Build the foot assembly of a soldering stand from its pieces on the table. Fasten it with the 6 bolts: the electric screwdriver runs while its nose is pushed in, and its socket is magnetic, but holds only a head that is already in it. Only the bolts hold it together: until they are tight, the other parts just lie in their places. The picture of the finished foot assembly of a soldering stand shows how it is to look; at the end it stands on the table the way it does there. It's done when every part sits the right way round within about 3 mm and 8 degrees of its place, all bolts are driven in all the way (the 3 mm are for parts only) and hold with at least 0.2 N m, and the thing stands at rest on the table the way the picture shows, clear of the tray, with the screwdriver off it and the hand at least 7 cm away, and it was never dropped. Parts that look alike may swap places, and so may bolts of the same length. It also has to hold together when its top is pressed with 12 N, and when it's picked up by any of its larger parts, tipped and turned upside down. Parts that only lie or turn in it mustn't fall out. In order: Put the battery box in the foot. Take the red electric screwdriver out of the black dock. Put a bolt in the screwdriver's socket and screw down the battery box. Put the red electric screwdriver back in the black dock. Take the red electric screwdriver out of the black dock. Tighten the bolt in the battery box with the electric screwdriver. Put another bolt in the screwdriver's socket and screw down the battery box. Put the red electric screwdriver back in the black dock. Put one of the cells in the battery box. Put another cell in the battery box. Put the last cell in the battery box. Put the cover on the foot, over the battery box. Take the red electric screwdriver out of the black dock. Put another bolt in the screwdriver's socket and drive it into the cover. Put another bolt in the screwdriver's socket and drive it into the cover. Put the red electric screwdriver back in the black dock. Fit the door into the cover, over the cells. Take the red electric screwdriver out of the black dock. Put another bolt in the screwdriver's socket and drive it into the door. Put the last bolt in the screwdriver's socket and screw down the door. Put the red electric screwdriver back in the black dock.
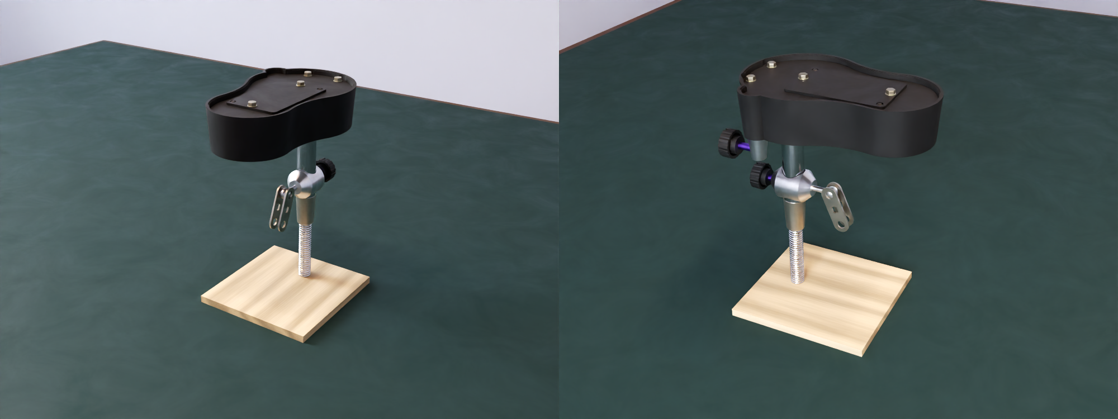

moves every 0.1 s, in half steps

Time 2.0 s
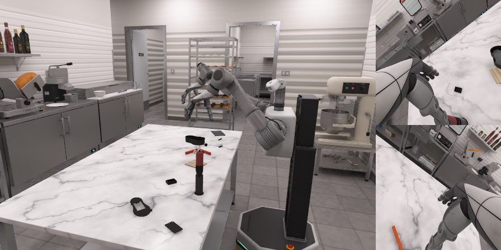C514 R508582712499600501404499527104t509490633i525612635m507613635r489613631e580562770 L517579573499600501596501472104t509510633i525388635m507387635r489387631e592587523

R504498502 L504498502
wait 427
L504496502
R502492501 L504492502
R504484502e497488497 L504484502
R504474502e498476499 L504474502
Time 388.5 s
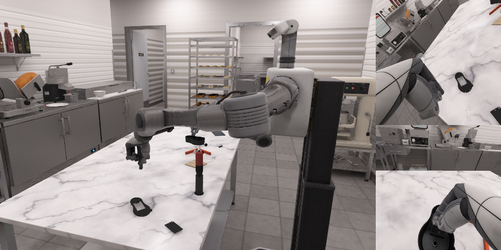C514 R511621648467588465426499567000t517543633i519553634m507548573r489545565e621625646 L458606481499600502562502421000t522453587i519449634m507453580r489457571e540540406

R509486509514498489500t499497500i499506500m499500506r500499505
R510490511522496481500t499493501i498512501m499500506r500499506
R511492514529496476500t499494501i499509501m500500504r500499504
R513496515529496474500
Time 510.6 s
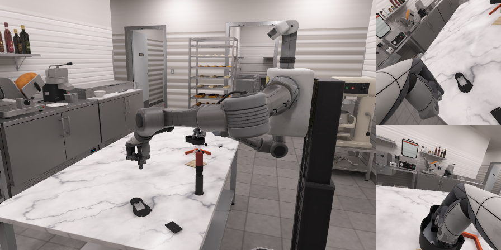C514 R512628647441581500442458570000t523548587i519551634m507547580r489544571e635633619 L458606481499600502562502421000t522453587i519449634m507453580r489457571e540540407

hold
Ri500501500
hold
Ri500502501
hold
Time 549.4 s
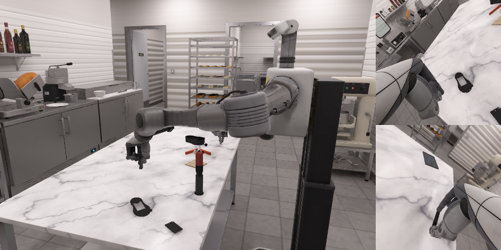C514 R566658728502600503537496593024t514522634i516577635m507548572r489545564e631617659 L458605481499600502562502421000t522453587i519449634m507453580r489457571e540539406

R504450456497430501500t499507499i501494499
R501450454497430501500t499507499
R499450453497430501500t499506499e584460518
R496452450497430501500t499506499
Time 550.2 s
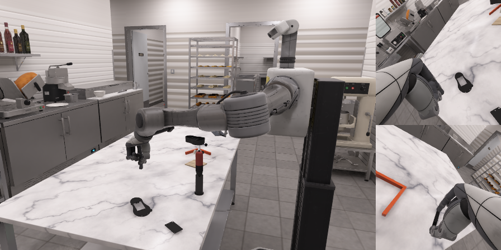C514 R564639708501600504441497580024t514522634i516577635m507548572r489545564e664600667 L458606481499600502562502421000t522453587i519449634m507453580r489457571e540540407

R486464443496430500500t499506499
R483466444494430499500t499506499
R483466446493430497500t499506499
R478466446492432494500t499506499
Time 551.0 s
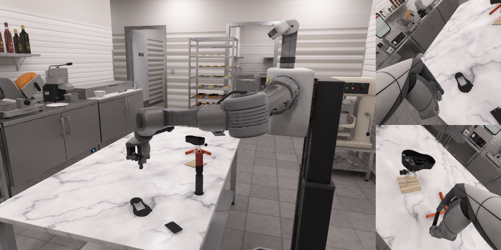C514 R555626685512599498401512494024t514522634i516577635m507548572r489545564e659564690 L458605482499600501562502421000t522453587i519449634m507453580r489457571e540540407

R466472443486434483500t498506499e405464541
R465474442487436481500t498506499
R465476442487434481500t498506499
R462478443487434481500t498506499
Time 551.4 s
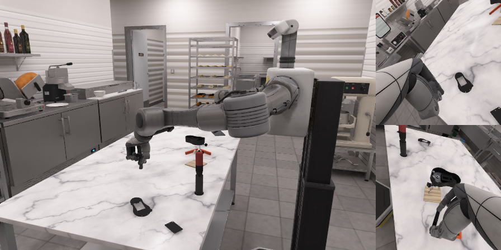C514 R548622673527596499418523448024t514522634i516577635m507548572r489545564e640560696 L458606482499600501562502421000t522453587i519449634m507453580r489457571e540540407

R457480444487434481500t498506499
R456482443489434482500t498506499
R454484442489434482500t498506499
R455486445489434482500t498506499
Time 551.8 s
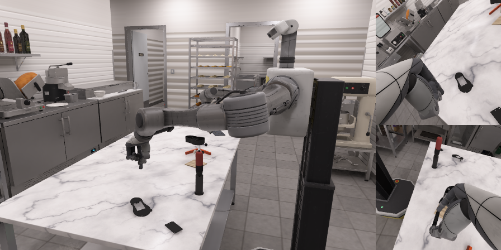C514 R539619662539592507455526415024t514522634i516577635m507548572r489545564e614568696 L458606482499600501562502421000t522453587i519449634m507453580r489457571e540540407

R455488445489434482500t498506499e359520467
R452490446489432480500t497506499e357492466
R449494448489434480500t497506499e356466464
R447498456489434482500t497506499e360456455
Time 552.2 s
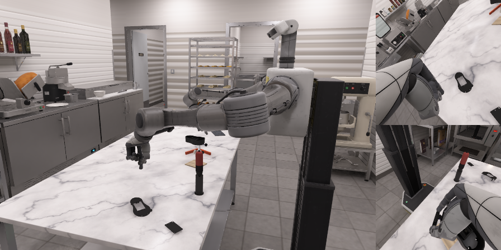C514 R529618651545587520504521402024t514522634i516577635m507548572r489545564e585567689 L458606481499600501562502421000t522453587i519449634m507453580r489457571e540539406

R447500463489434482500t497506499e365454444
R446508474490434482500t497506499e370456433
R445516486490436482500t497506499i501494499e381462424
R452518500491442485500t497506499e400468424
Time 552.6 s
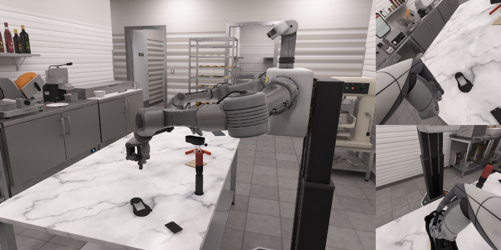C514 R516620646544583535551509415024t514522634i516577635m507548572r489545564e558558676 L458606481499600501562502421000t522453587i519449634m507453580r489457571e540539406

R463520510492448488500t497506499e422476430
R476516513495460491500t498506499e447486448
R488512512496474494500t498506499
R497506507498486499500t498506499e484500482
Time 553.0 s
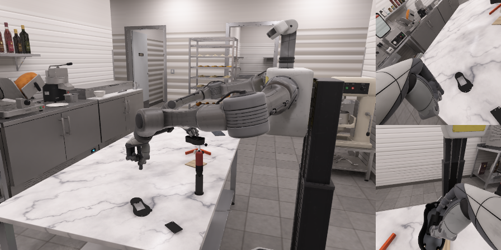C514 R510623648539581543574500433024t514522634i517577635m507548572r489545564e547555666 L458606481499600502562502421000t522453587i519449634m507453580r489457571e541539406

Rt498506499
R504500502t498506499
Rt498506499
Rt498506499
Rt498506499
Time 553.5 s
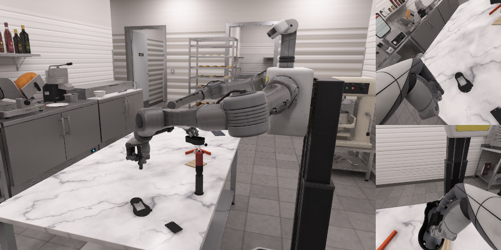C514 R509623648537582544576500435024t514522634i517577635m507548572r489545564e547554665 L458606481499600502562502421000t522453587i519449634m507453580r489457571e540539406

Rt498506499
Rt498506499
Rt498506499
Rt498506499
Rt498506499
Rt498506499
Rt498506499
Rt498506499
Rt498506499
Rt498506499
Rt498506499
Rt498506499
Rt498506499
Rt498506499
Rt498506499
Rt498506499
Rt498506499
Rt498506499
Rt498506499
Rt498506499
R504500502t498506499
R504504502496500494500t498506499e485500484
R505510502492498488500t498506499e477496474
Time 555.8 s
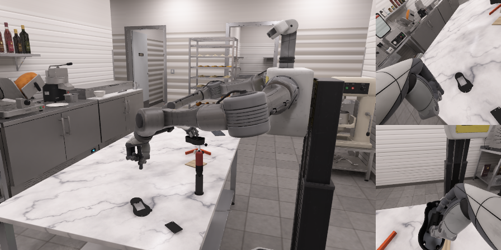C514 R510624648540581542576497435024t514522634i517577635m507548572r489545564e546554665 L458606481499600502562502421000t522453587i519449634m507453580r489457571e540539406

R505512502494498489500t498506499e477496472
R505510502496500494500t498506499
R505510502t498506499e487498485
R504508502t498506499
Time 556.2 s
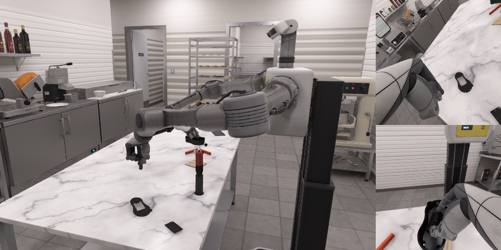C514 R510627649543580541576492435024t514522634i517577635m507548572r489545564e543553662 L458606481499600502562502421000t522453587i519449634m507453580r489457571e540539406

R500502500501498503500t498506499e487492485
R499502502t498506499
R499502502503500503500t498506499e490488489
R501502503503500503500t498506499
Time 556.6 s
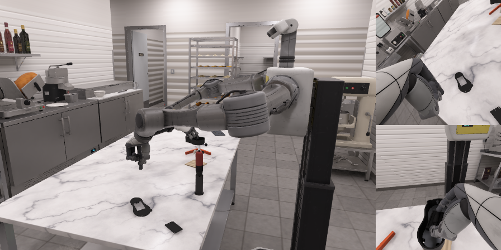C514 R510627649542580542576494435022t514524634i517577635m507548572r489545564e542550660 L458606481499600502562502421000t522453587i519449634m507453580r489457571e540539406

R501498503504500506500t498506499e493482497
R504500502504500506500
R504502502504500506500e494484495
R504502502504500506500
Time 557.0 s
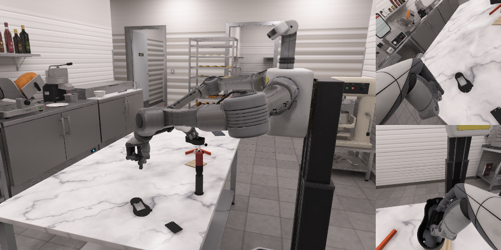C514 R510628649538581545576499436021t514525634i517577635m507548572r489545564e541546661 L458605481499600502562502421000t522453587i519449634m507453580r489457571e541539406

hold
hold
hold
hold
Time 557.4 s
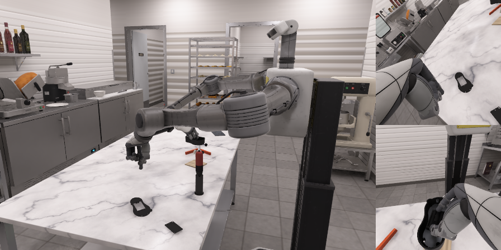C514 R510628649538581545576500435021t514525634i517577635m507548572r489545564e541545661 L458606481499600502562502421000t522453587i519449634m507453580r489457571e540539406

hold
hold
Rt500504499i500493499
Rt500508499i500489498m500500498r500501498
Rt500508499
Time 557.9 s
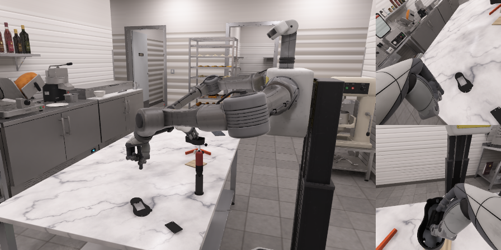C514 R510628649538581545576500435021t514525634i517577635m507548571r489545563e541545661 L458606481499600502562502421000t522453587i519449634m507453580r489457571e540539406

Rt500506499i500492498m499500500r499500500
Rt499500500i500499500m500499505r500498505
Rt499495500i500504500m500499508r500499506
Rt499494500i500505500m500500508r500499506
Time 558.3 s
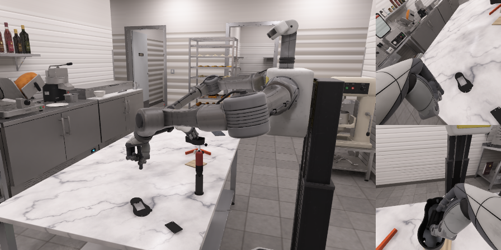C514 R510628649538581545576500435022t514524634i517578635m507547575r489544567e541545661 L458606481499600502562502421000t522453587i519449634m507453580r489457571e540539406

Rt499494500i499506500r500500505
Rt499497500i499506500
Rt500499500r500500501
R504500502i499503500
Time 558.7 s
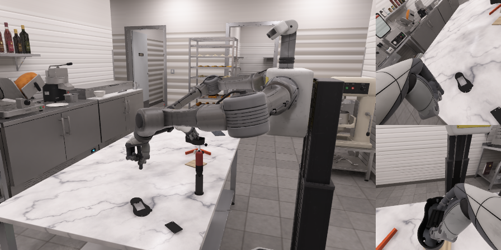C514 R510628649538581545576500435031t513519634i516584635m507547580r489544571e541545661 L458606481499600502562502421000t522453587i519449634m507453580r489457571e541539406

Ri500499500
hold
R502494501
R502490501i500498500
R501480498e495486496
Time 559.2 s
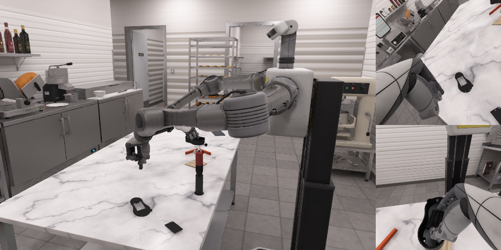C514 R509627649538581545576501435030t513519634i516583635m507547580r489544571e541545661 L458606481499600502562502421000t522453587i519449634m507453580r489457571e541539406

R500472496497500501500i500500501
R489470482494500504500i500501500
R477476468490498508500t500499500i500501500
R471484458487496509500
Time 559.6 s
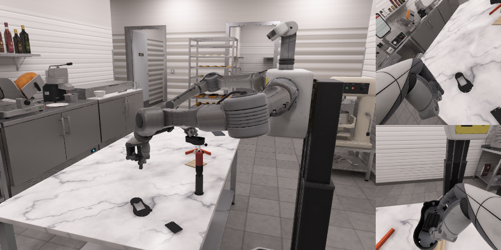C514 R506622645535584542577500436030t513519634i516583635m507547580r489544571e540541661 L458605481499600502562502421000t522453587i519449634m507453580r489457571e541540406

R467488457484496510500i500501500e482500472
R471492463485498509500t500499500
R478496470489498506500
R490500482494498504500
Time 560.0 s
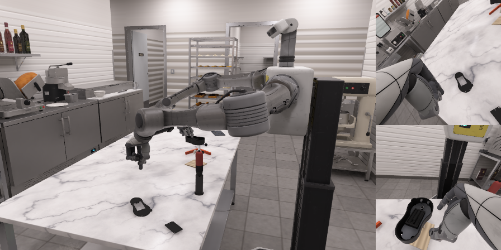C514 R500621636529589534578498438032t513518634i516584635m507547580r489544571e538541656 L458606481499600502562502421000t522453587i519449634m507453580r489457571e540539406

hold
hold
hold
hold
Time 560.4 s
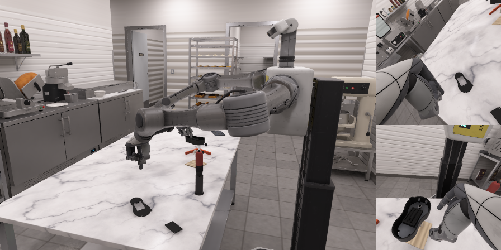C514 R499620635528590534578499438032t513518634i516584635m507547580r489544571e538541656 L458606481499600502562502421000t522453587i519449634m507453580r489457571e540539406

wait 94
Rt502508497i500495501
Rt505523484i500486502
Rt508529464i502473500
Rt507519462i502473498
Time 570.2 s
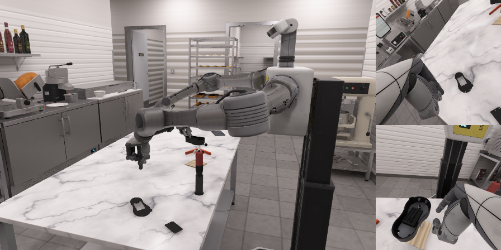C514 R499620635528590534578499438001t519542617i516570638m507547580r489544571e538541656 L458606481499600502562502421000t522453587i519449634m507453580r489457571e540539406

Rt504506471
Rt501501488i501493498
Ri500498499
Rt500501497
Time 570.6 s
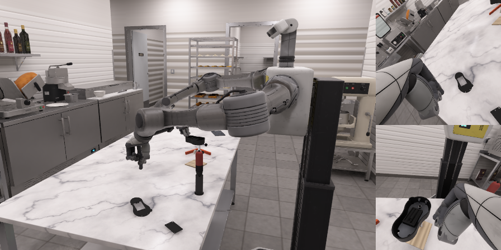C514 R499620635528590534578499438000t522547590i519550634m507547580r489544571e538541656 L458606481499600502562502421000t522453587i519449634m507453580r489457571e540539406

Rt500500498i500502501
Ri500502501
Rt500501498
R507500508495502498500
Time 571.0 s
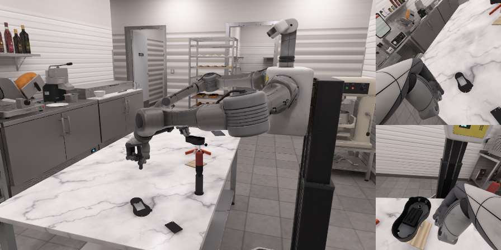C514 R499620635528590533578498438000t522547587i519552635m507547580r489544571e538541656 L458606481499600502562502421000t522453587i519449634m507453580r489457571e540539406

R517504525481506494500
R525510542470510489500
R533512554464514484500
R534514555460514482500
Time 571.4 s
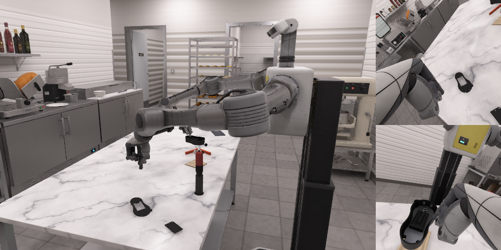C514 R504623643539592511572477435000t522548587i519552635m507547580r489544571e542546661 L458606481499600502562502421000t522453587i519449634m507453580r489457571e540539406

R534514551462514483500e505534502
R535514544465512484500e482508477
R524514530474508489500e466494454
R512512517485504495500e463496446
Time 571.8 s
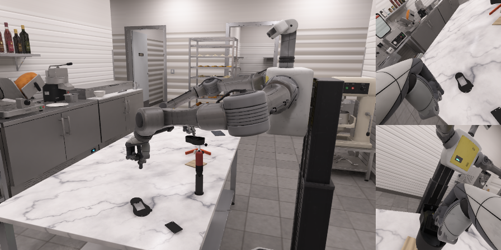C514 R510626650547587487564456437000t522548587i519552635m507547580r489544571e540548659 L458606481499600502562502421000t522453587i519449634m507453580r489457571e541539406

R505514504
R502508501e483512468
R504508500
R503502499
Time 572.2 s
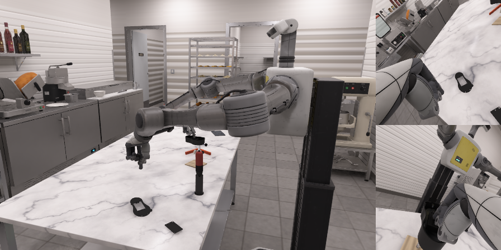C514 R510628650547587485564455438000t522548587i519552635m507547580r489544571e537548654 L458606481499600502562502421000t522453587i519449634m507453580r489457571e540539406

hold
R502502496e490508482
R500500496
R501500494
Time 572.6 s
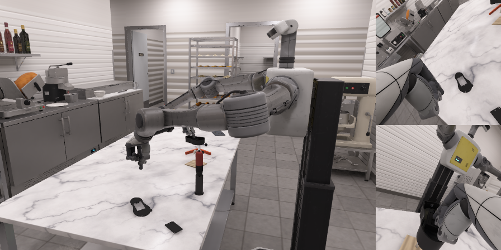C514 R509628649547587486564455438000t522548587i519553635m507547580r489544571e536548652 L458606481499600502562502421000t522453587i519449634m507453580r489457571e540539406

R502500496i499499499e491508481
R501500498
R501498498i500498499e488508477
R502500496i499503501
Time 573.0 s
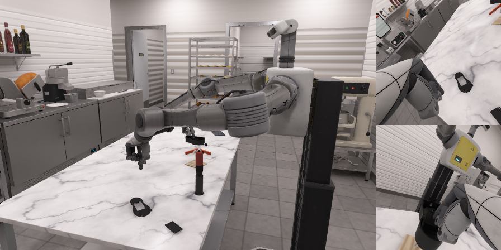C514 R509628649547587486564455438000t522548587i519551634m507547580r489544571e535548650 L458606481499600502562502421000t522453587i519449634m507453580r489457571e541539406

R502498496
R503498497
R504494500i500498500
R504490500
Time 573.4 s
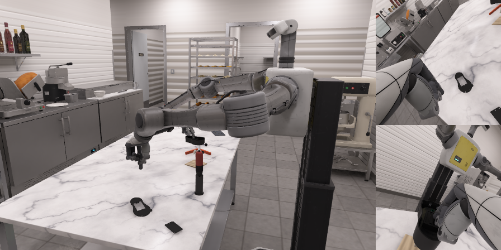C514 R508628648547587486564455438000t522548587i518553635m507547580r489544571e534548649 L458606481499600502562502421000t522453587i519449634m507453580r489457571e541539406

R504482500
R503476497e504490511
R497474488505500504500e508480517
R488476477510498511500e507470519
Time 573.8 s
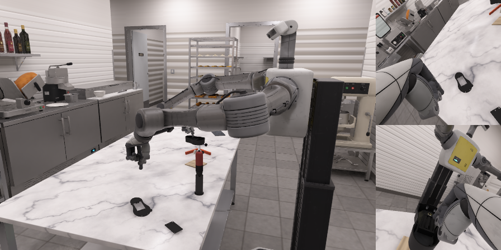C514 R507623646546588488565458437000t522548587i519552635m507547580r489544571e536544653 L458605481499600502562502421000t522453587i519449634m507453580r489457571e541539406

R479480460515494520500
R470488445519492526500
R464486440522492530500e497454497
R464490440523492532500
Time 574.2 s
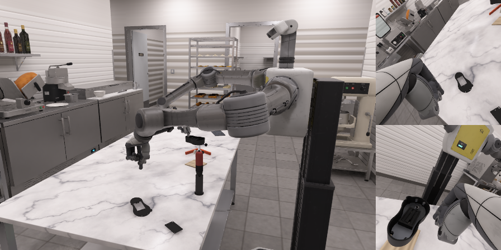C514 R499621636529596504574480436000t522548587i519552635m507547580r489544571e536533654 L458605481499600502562502421000t522453587i519449634m507453580r489457571e541539406

R466492443521494531500
R473494448517494525500
R483492468510496518500
R496496489
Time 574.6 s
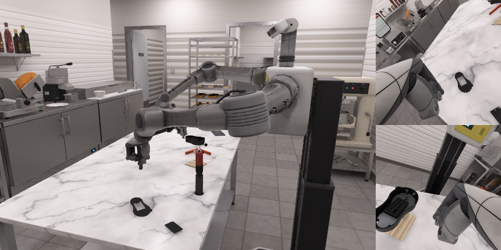C514 R493620627514598516579499438000t522548587i519552635m507547580r489544571e535525651 L458606481499600502562502421000t522453587i519449634m507453580r489457571e540539406

hold
hold
R504500502500500500500
hold
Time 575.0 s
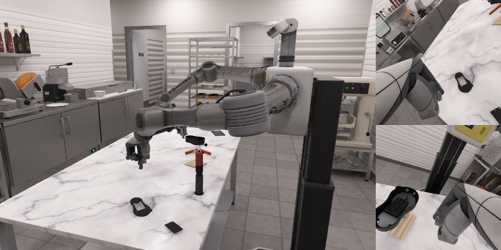C514 R493620628513598516579499438000t522548587i519552635m507547580r489544571e535524652 L458606481499600502562502421000t522453587i519449634m507453580r489457571e540539406

hold
hold
hold
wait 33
R504498502
